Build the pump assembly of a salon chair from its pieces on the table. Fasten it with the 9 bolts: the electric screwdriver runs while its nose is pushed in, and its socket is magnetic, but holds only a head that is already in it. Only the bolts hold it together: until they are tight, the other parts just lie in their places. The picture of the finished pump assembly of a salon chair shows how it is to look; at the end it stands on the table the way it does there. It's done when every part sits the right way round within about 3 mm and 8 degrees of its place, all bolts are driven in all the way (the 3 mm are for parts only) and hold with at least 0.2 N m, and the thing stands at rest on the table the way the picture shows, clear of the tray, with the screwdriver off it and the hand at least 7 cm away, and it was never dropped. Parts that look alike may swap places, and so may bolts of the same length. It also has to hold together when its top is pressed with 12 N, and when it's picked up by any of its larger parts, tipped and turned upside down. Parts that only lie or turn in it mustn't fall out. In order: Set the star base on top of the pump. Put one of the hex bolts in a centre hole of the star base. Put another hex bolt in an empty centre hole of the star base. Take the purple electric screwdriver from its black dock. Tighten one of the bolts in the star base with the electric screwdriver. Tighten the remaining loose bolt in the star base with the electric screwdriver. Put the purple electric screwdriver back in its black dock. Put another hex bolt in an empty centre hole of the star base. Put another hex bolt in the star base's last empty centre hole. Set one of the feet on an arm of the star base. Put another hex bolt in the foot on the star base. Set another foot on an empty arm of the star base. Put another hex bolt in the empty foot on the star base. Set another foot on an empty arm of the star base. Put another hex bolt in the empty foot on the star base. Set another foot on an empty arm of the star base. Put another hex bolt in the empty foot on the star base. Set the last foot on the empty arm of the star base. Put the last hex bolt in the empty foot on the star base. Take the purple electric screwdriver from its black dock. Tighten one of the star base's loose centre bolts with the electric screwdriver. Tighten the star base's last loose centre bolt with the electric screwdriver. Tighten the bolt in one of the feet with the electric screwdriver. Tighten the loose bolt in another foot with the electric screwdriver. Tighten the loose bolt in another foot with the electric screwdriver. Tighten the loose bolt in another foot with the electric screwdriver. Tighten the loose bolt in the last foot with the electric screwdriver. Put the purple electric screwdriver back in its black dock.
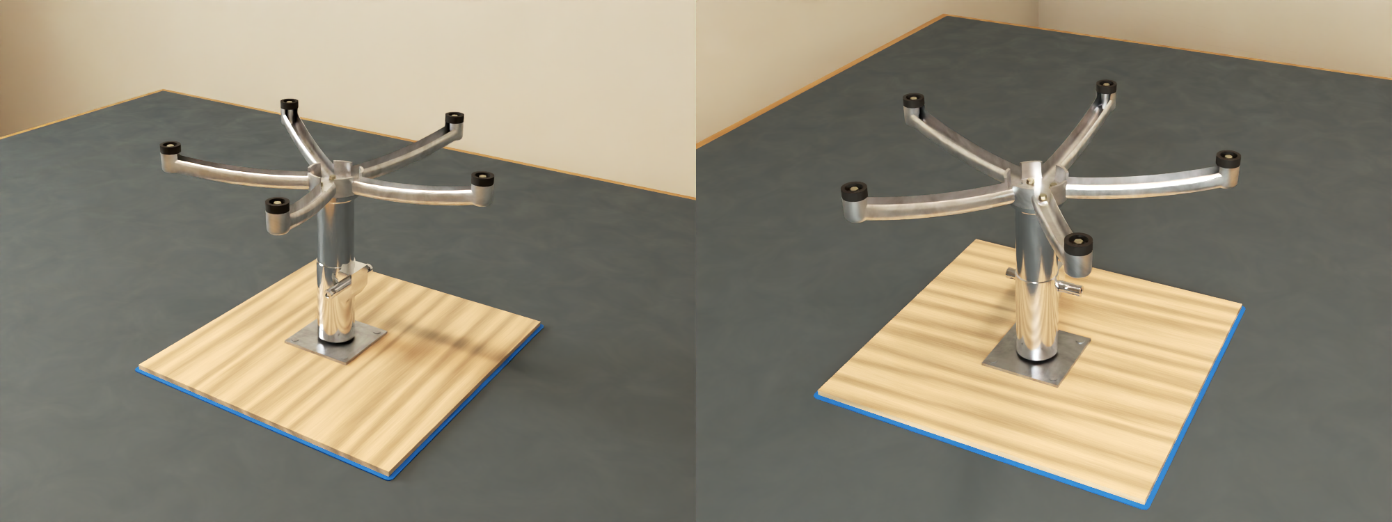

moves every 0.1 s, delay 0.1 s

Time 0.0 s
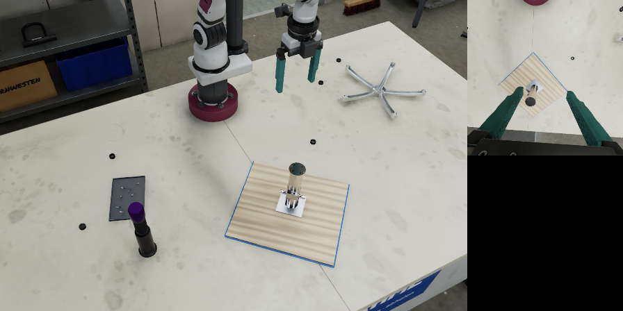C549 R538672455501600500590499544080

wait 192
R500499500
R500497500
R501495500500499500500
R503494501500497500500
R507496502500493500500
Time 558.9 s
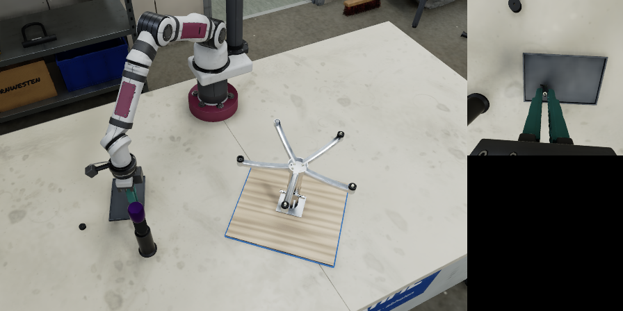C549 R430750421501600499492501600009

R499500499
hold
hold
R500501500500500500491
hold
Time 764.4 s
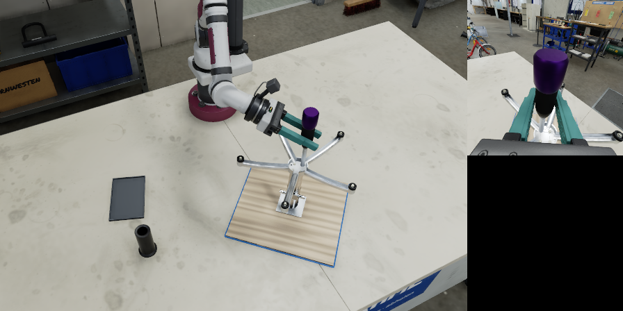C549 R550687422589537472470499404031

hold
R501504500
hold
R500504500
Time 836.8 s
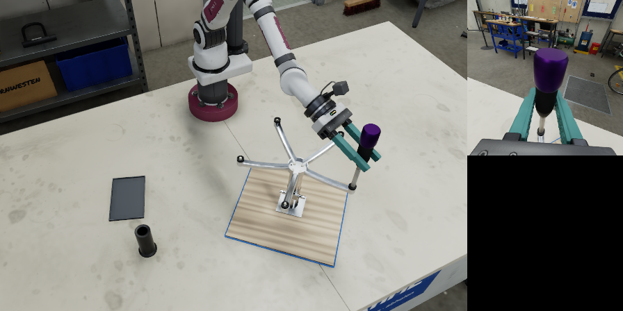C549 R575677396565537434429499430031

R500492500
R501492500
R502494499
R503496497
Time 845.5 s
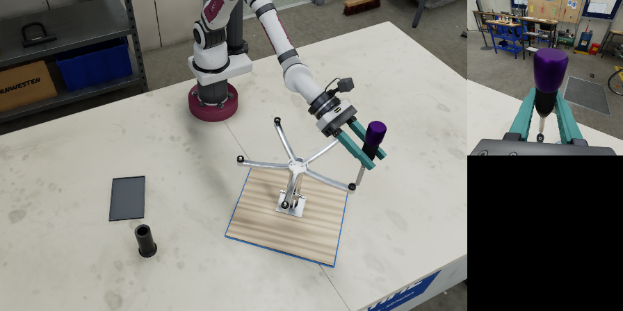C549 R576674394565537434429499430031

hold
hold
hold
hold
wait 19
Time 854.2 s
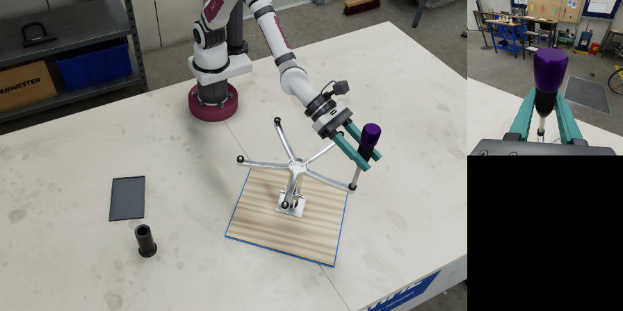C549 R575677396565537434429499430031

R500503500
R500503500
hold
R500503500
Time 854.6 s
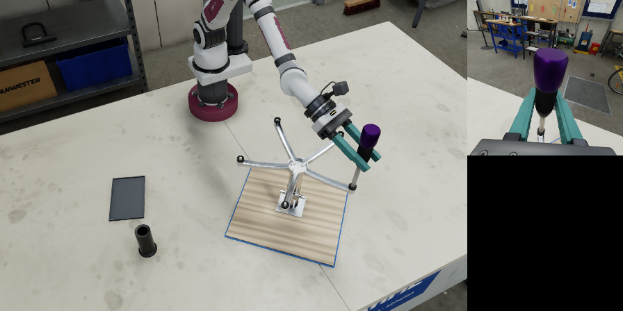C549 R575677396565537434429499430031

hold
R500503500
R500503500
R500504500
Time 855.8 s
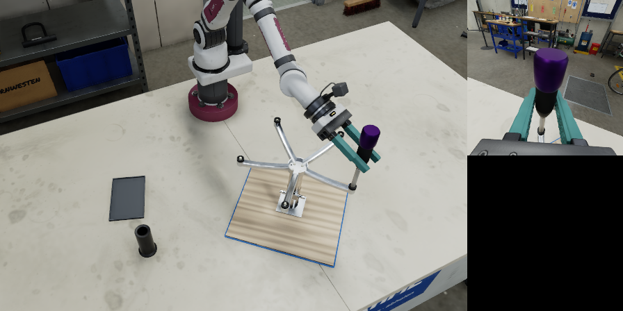C549 R575678396565537434429499430031

hold
R500504500
hold
hold
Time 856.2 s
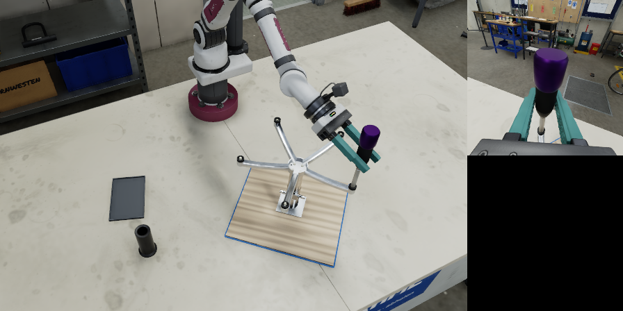C549 R575678396565537434429499430031

R500504500
hold
hold
hold
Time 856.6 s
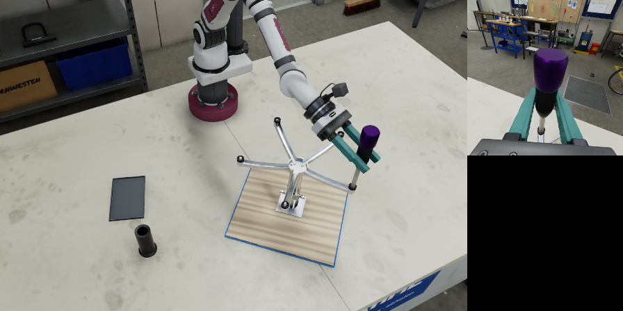C549 R575678396565537433429499430031

hold
R500504499
hold
hold
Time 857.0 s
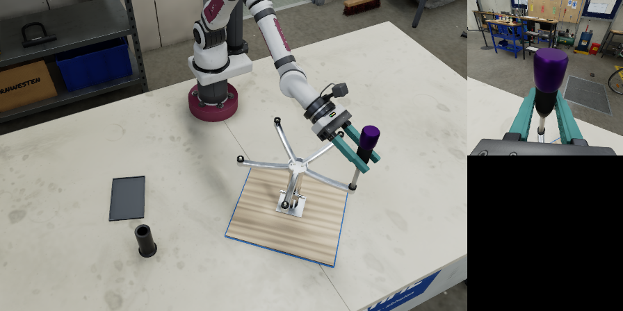C549 R575679396565537434429499430031

hold
hold
R500504500
hold
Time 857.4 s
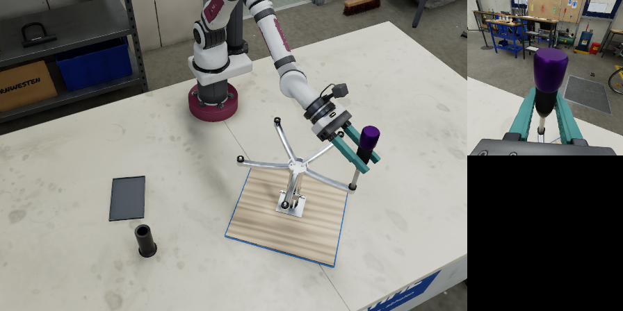C549 R575679396565537434429499430031

hold
hold
hold
hold
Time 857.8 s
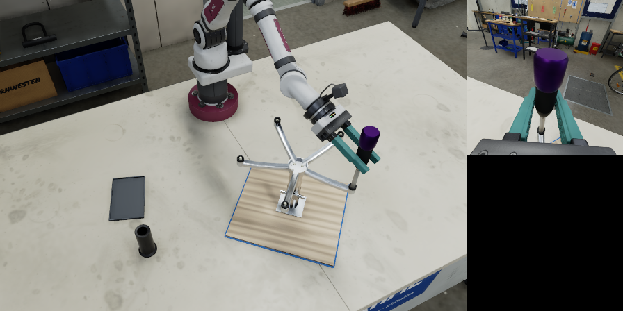C549 R575679396565537434429499430031

hold
hold
hold
hold
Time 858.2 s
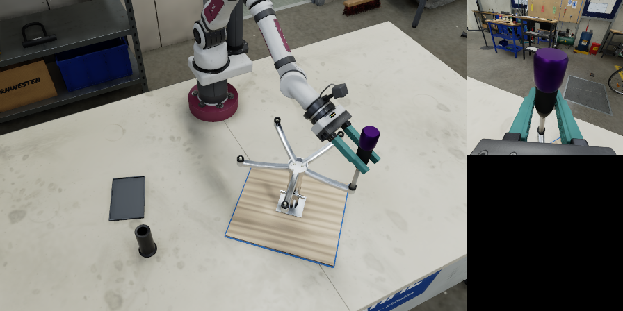C549 R575679396565537434429499430031

hold
hold
R499503499500501500500
hold
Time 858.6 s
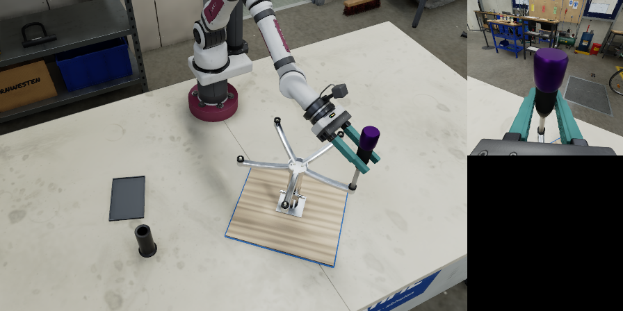C549 R575679396565537434429499429031

hold
hold
hold
hold
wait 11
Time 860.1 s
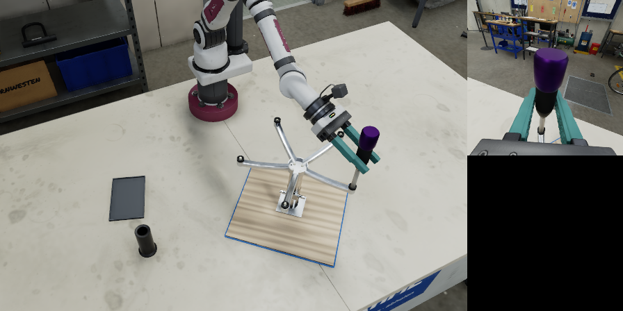C549 R574679396565537433429499430031

hold
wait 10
R500503500
hold
hold
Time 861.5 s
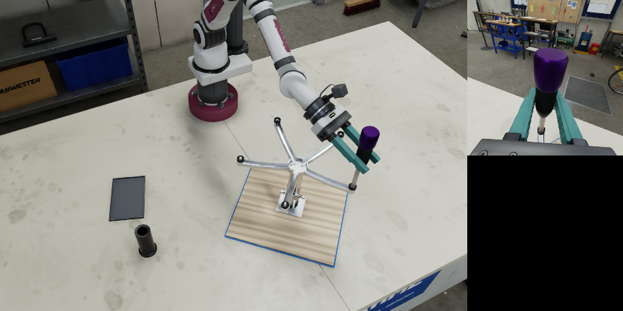C549 R574679396565537433429499430031

hold
hold
hold
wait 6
R500501500
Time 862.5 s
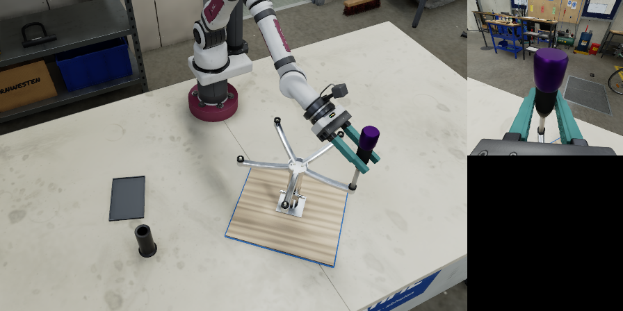C549 R574679396565537433429499430031

R500498500
R499495499
R496492498
R490487495500502501500
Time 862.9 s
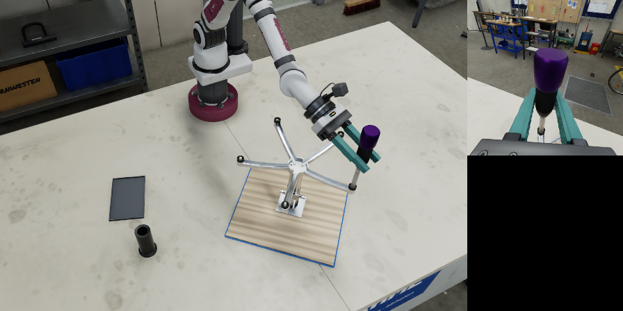C549 R574678396565537434429499430031

R482488491499503501500
R473492486500504500500
R464495483500505500500
R457496482500506500500
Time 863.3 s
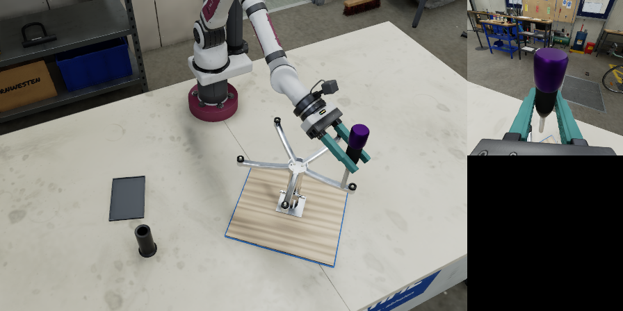C549 R565674392562537431426499433031

R453496481500507500500
R452496482500507500500
R454498484500507500500
R460500487501506500500
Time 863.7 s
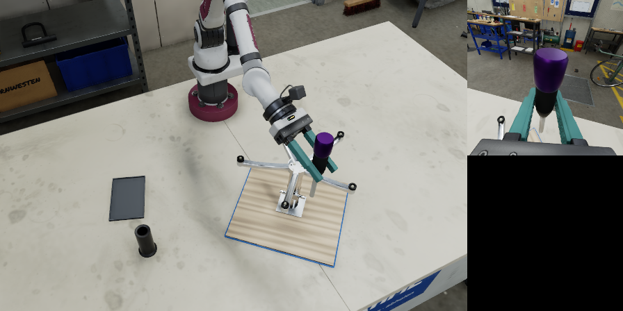C549 R545672384555537425420499440031

R469501490501505500500
R480501493500503500500
R490501496
hold
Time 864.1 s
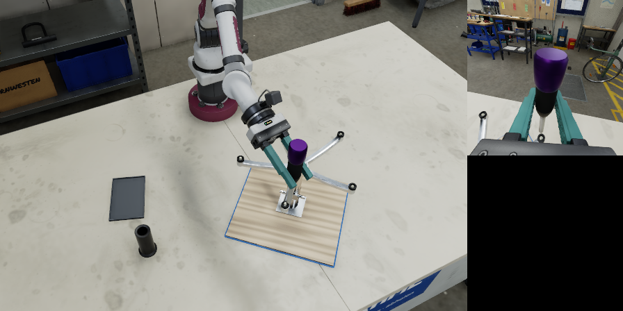C549 R534673380551537423417500445031

hold
hold
hold
R500500500
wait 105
R500500501
R500501502
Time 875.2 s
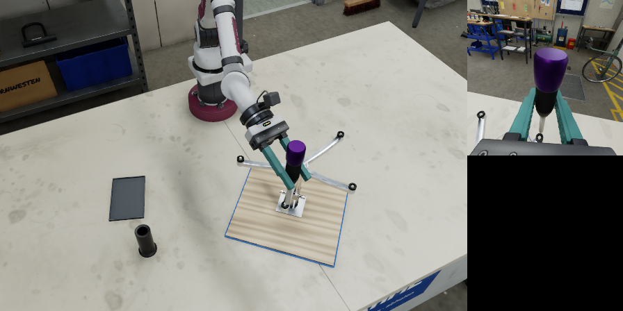C549 R534673380551537423417499445031

R499503503
R498504504
R498504504
R499504504
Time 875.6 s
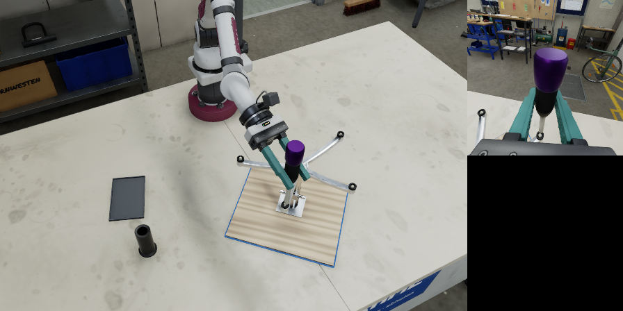C549 R533674381551537423417499445031

R500504503
R500504501
R500503500
R499502500
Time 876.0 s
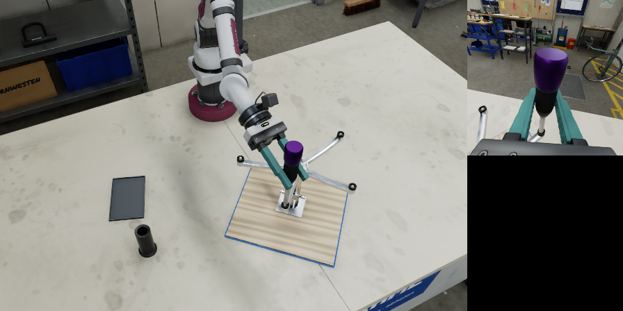C549 R533676382551537423417499445031

R500502500
R500502499
hold
hold
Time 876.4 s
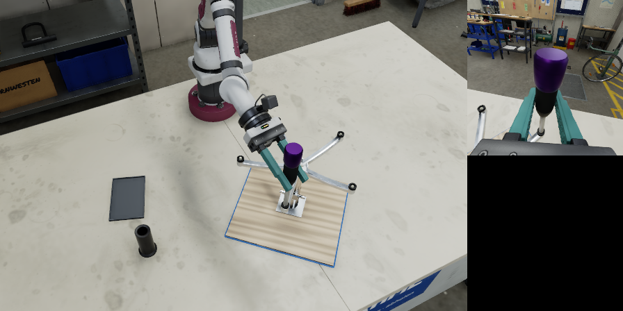C549 R533677382551537423417499445031

hold
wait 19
R500501500
R500502500
R500503500
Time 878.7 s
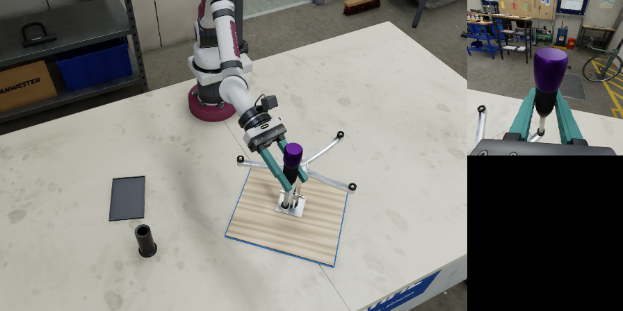C549 R533677382551537423417500445031

R500503500
R500503500
R500503500
hold
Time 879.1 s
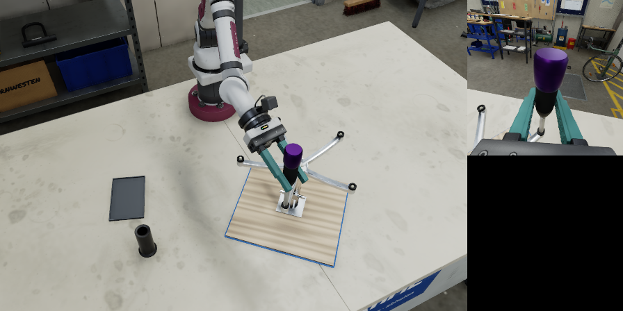C549 R533678382551537423417499445031

hold
R500503500
hold
hold
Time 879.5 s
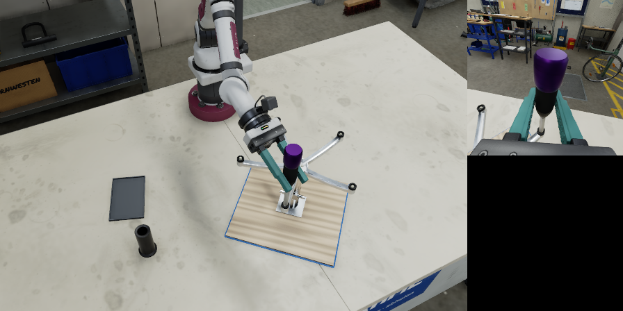C549 R533678382551537422417499445031

hold
hold
R500503500
hold
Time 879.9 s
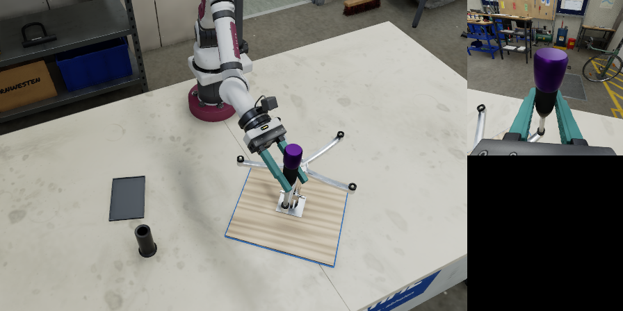C549 R533678382551537423417499445031

R500504500
hold
hold
hold
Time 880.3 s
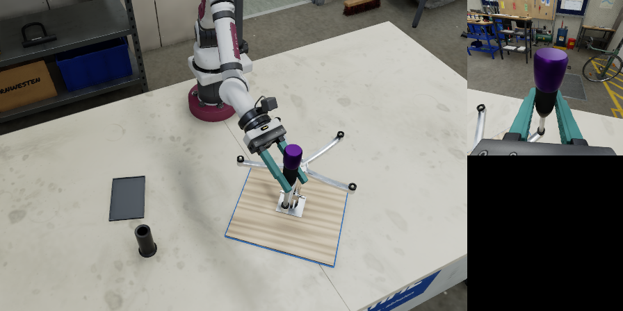C549 R533678382551537422417499445031

hold
hold
R500504500
hold
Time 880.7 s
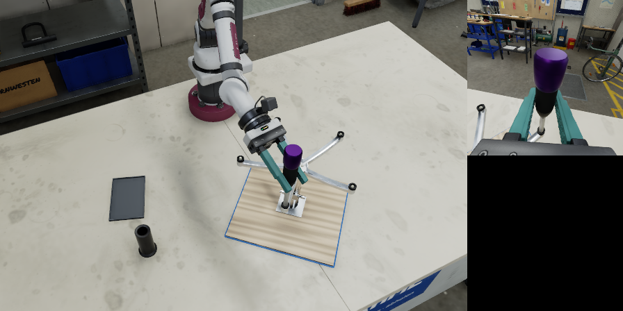C549 R533678382551537422417499445031

hold
hold
hold
hold
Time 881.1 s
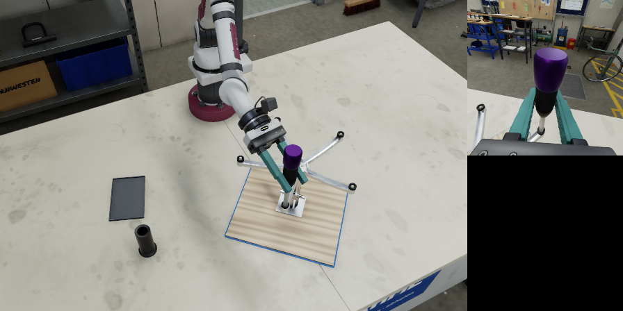C549 R533679382551537422417499445031

hold
R500504499
hold
hold
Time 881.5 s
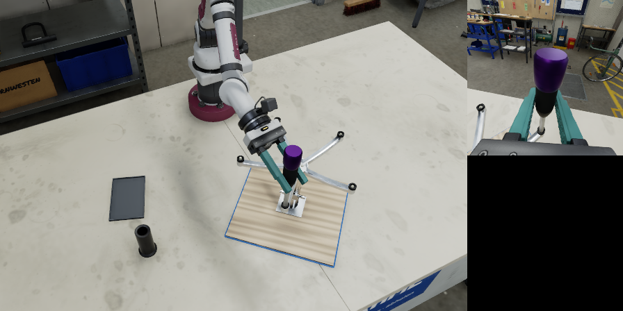C549 R533679382551537423417500445031

hold
R500504500
hold
hold
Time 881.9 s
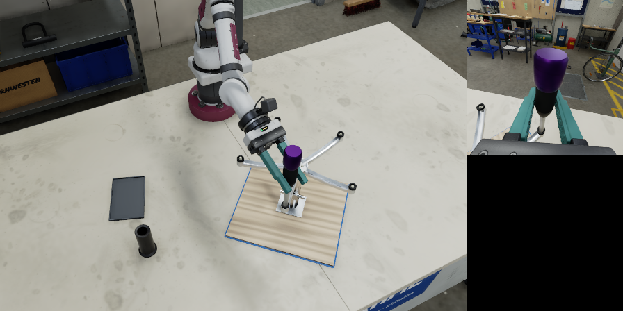C549 R533679382551537423417499445031

hold
hold
hold
hold
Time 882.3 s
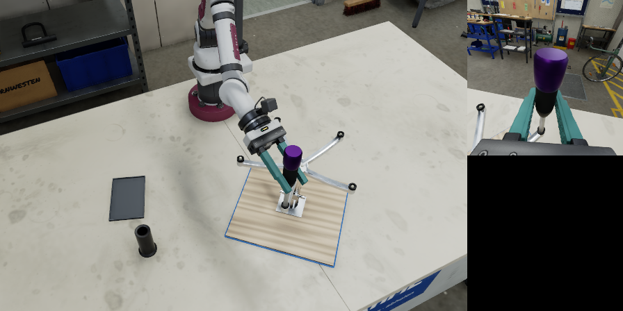C549 R533679382551537423417499445031

hold
hold
hold
hold
